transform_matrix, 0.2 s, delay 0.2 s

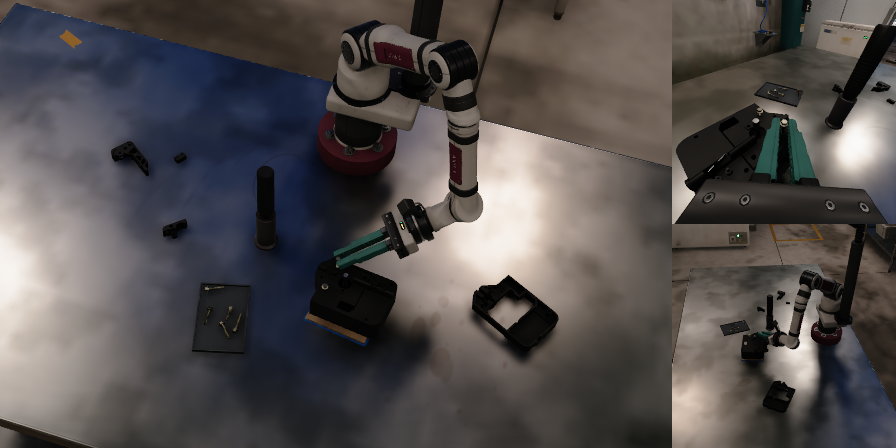R 363 69 99, 49 -78 -39, -85 -53 0, 11. Camera 1371 277 1568, -59 -13 -80, -29 96 5
matrix: 0.204 -0.847 0.491 0.363 -0.330 -0.531 -0.781 0.069 0.922 -0.003 -0.388 0.099; gripper: 0.011

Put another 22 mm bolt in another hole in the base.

matrix: 0.203 -0.843 0.499 0.363 -0.307 -0.538 -0.785 0.069 0.930 0.006 -0.368 0.095; gripper: 0.000
